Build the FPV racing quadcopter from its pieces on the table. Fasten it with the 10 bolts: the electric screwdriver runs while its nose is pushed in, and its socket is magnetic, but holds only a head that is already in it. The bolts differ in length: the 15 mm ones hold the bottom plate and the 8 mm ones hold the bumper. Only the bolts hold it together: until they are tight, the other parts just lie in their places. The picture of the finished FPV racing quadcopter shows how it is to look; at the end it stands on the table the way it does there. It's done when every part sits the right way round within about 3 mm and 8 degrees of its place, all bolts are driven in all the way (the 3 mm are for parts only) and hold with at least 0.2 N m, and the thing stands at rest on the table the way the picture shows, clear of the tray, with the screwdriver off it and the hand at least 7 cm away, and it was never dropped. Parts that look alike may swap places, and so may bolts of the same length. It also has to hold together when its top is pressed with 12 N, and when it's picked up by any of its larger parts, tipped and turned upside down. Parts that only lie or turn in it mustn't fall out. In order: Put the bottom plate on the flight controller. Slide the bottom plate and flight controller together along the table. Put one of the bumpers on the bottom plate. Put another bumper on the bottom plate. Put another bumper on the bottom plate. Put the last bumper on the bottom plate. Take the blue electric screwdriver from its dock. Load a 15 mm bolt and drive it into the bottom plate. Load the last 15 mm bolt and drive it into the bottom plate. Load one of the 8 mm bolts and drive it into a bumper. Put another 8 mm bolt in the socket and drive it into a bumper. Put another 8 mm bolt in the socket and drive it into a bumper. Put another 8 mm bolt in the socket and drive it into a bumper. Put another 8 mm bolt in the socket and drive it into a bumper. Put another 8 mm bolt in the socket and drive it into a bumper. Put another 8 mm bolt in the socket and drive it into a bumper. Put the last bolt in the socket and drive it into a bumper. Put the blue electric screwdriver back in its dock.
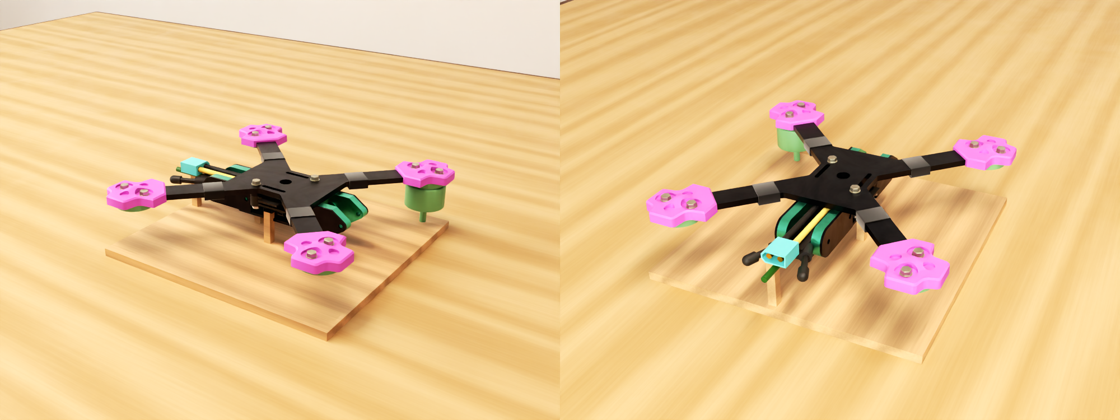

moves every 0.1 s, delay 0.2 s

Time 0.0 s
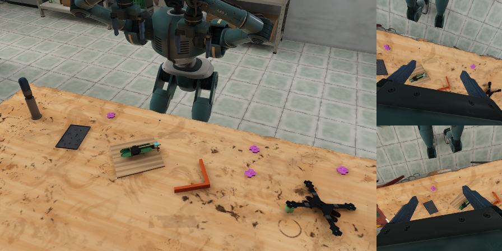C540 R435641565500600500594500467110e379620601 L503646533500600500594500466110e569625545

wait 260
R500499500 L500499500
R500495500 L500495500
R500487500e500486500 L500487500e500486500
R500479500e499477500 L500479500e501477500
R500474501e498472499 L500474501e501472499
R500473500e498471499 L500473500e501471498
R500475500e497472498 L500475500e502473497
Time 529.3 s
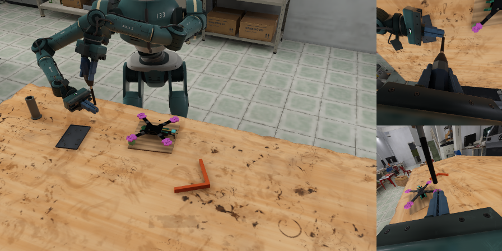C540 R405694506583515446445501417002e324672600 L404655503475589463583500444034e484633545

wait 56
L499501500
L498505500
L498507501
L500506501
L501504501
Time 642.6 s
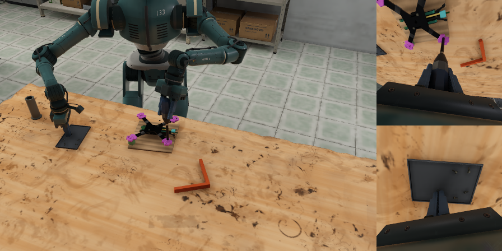C540 R368728508500600501515501401002e334670575 L476685484475589463583500444034e547651551

hold
L500505501500500500500
hold
L500505500
hold
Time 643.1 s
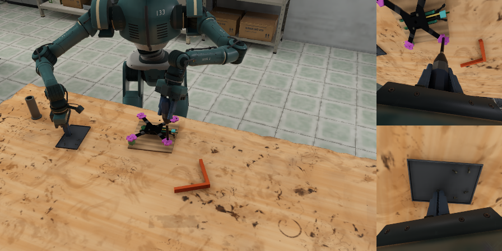C540 R368728508500600501515501401002e335670575 L476685484475589462583499444034e547651551

L500505500
hold
L500505500
hold
L500506500
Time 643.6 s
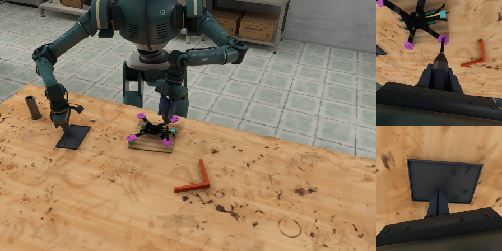C540 R368728508500600501515501401002e334670575 L476686484475589462583500444034e547651551

hold
hold
L500505500
hold
hold
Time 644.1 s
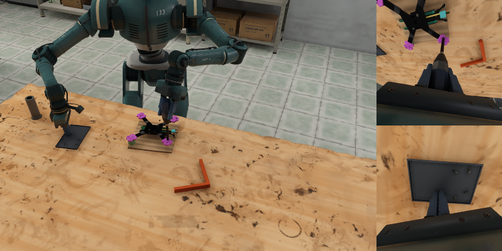C540 R368728508500600501515501401002e335670575 L476686484475589462583500444034e547651551

Le478553504
hold
hold
hold
hold
hold
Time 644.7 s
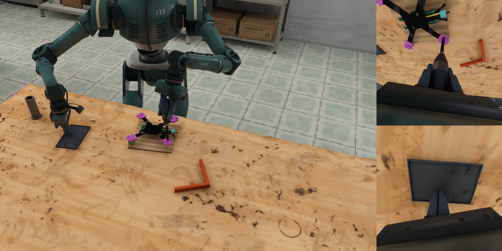C540 R368728508500600501515501401002e335670575 L476686484475589462583500445034e541664552

hold
hold
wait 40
R499497500 L500504500
R499491500 L500503500
R504485500498503495500 L497502502500500497500
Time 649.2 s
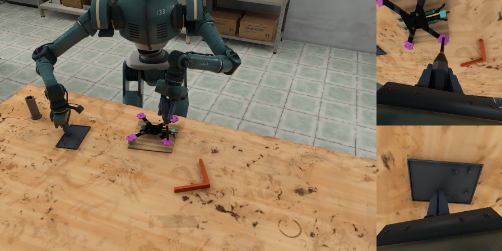C540 R368728508500600501515501401002e334670575 L476686484475589462583499444034e541664552

R510482500495506488500 L493501505497500494500
R514483501493509483500 L487502509493500488500
R518484502491511480500 L479505513489500482500
R519484501491512478500 L478506514488500481500
R518484501491511477500 L482505513489500484500
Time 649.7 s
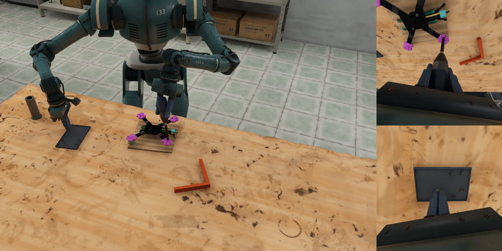C540 R372721509515599494506493400002e330668579 L473685486484589456582488445034e539663551

R519484502491511475500 L488499509494500491500
R519483503492511475500 L494488504
R518482503493510475500 L498472498504500506500
R517482503493509474500 L501459494508500512500
R518482503494509474500 L502452493509500514500
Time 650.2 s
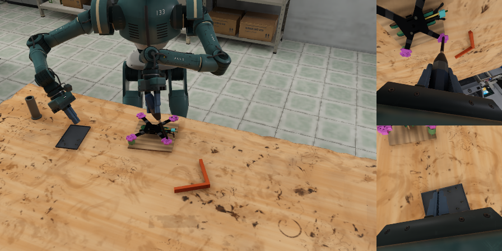C540 R383710510556577469474480405002e322662597 L465683491504583444577462449034e530659546

R518481502495508474500 L501450493509500514500
R517481502495506474500 L497454495509500514500e495478494
R517482502496506475500 L491459498508500513500
R517483500497506477500 L479471503505500508500
R517485498497505480500 L465484508502500504500
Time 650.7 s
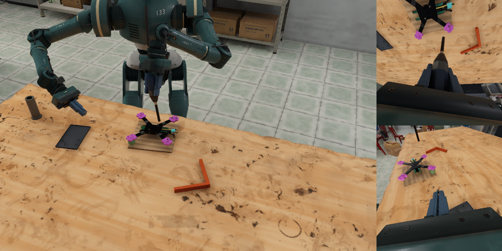C540 R393700511579539452452490413002e321666606 L464658488481589460583493445034e528648543

R519491494498503486500 L456494511
R521496490499501492500 L452498511
R518498489499500497500 L452499511
R513499492 L451499513
R507500496 L452499514
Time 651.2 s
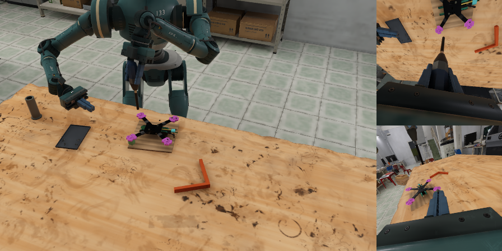C540 R402694509583516446445501416002e327678607 L445652492475589463583500445034e514645541

L453500514
L452500513e464486505
L451499513e466479507
Re500500501 L459501511
L469506508e477491507
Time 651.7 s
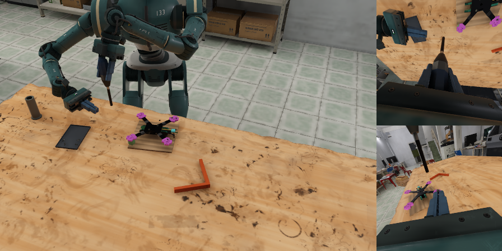C540 R406694506583515446445501416002e329678604 L415652499476590463583500445034e489637542

L481507504e489491504
L493502502
L500502501e503498499
hold
L501500501
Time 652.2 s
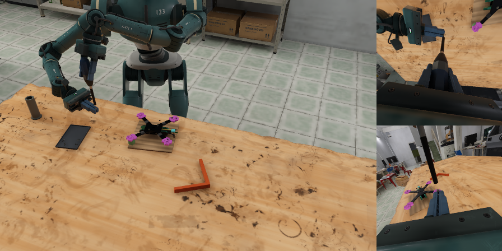C540 R406694506583515446446501416002e329679604 L403655502475589462583500445034e483634544

hold
hold
hold
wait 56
L500502501
L499505501
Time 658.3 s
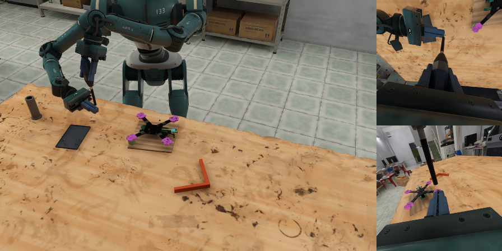C540 R406694506583515446446501416002e329679604 L404655502475589463583500445034e484634544

L499507501
L500506501
L501504500
L500502500
L500501500
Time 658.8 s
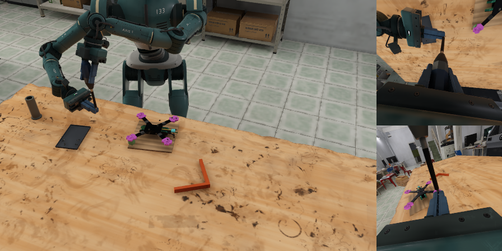C540 R406694506583515446446501416002e329679604 L403659503475589463583500445034e484635544

L500501500
L500503500501500500500
L500505500
L500507500
L501509500
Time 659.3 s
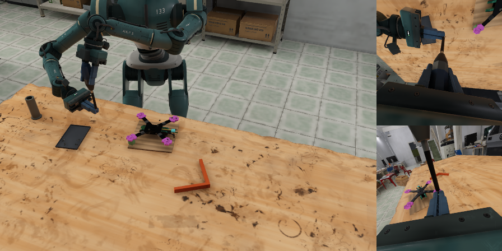C540 R406695506583515446446501416002e329679604 L403660502475590463583500445034e484636544

L501504500
L501497501
L500496501
L500498500
L500499500
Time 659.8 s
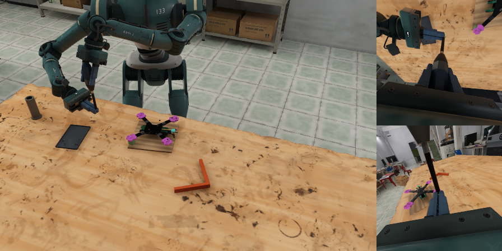C540 R406694506583515446446501416002e329678604 L403660503475590463583500445034e484637544

hold
hold
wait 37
R500500500500500500515
R500500500500500500508
hold
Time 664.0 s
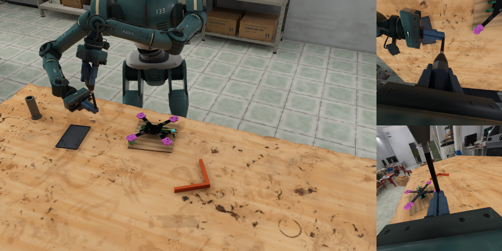C540 R406694506583515446446501416002e329679604 L403660502475590463583500445034e484636544

hold
hold
hold
hold
R497500502 L501493500
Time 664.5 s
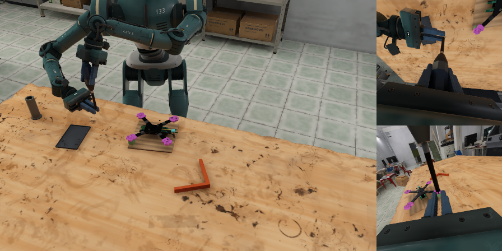C540 R406694506583515446446501416010e329679604 L403660502475590463583500445034e484636544

R493500505 L504486500
R486498509499500502500 L517490496
R480497512498499505500 L535501490
R479492507496497512500 L546509485
R482486501493495520500 L547512484
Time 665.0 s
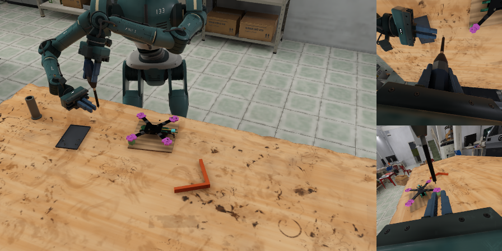C540 R401694509583516446446499416010e328677607 L409657501475590463583500445034e486635543

R482484494491492527500 L547512484500500500500e543512496
R481488489491490530500 L547512485
R477494485491489531500 L547512485
R474501484492487530500 L546512486
R472504483493485530500 L547511485
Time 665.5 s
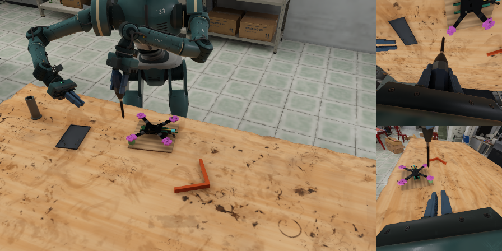C540 R389688506574549454470462413010e320658601 L438664492475589463583500445034e514645541

R471505483493483529500 L547511484
R474508486495481528500 L547511484
R477514490496479528500 L547511485e533506511
R483522494498478527500 L543512486
R489530497500477525500 L538512488
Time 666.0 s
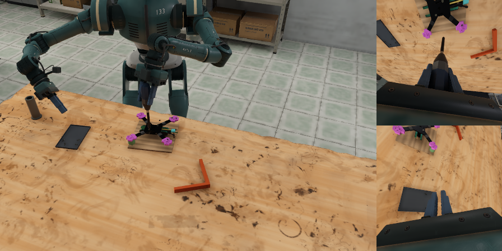C540 R374692498552579468527449418010e325661586 L464671483475589463583500445034e533650545

R491534499502475523500 L525515492
R491533499504474522500 L511516496
R491533499505474521500 L503514499
R491532499505474520500 L500507500
R491531499505477518500 L499503501
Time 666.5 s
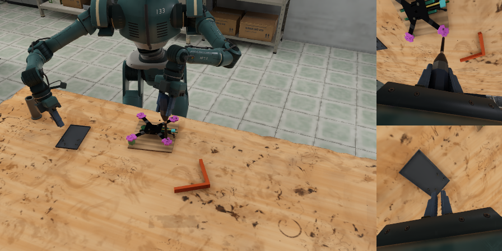C540 R368710496523597490579476443010e333664573 L476680479475589463583500445034e540655549

R492530498504480516500
R495525498502487511500 L500500500
R498517499501495504500
R500509501
L500498501
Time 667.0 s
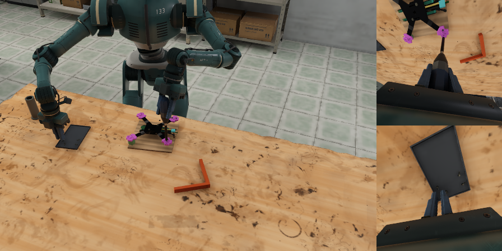C540 R364724495500600500595500470010e340667566 L475681479475589463583500445034e540655549

R500500500
R500500500
hold
hold
hold
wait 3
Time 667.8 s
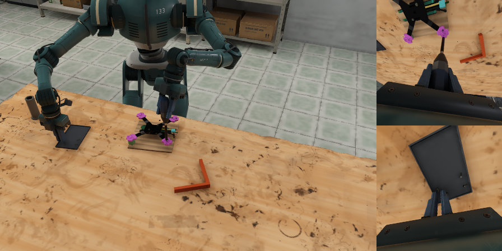C540 R364725496500600500595500470010e340667567 L475681479475589463583500445034e540655549

hold
hold
hold
hold
hold
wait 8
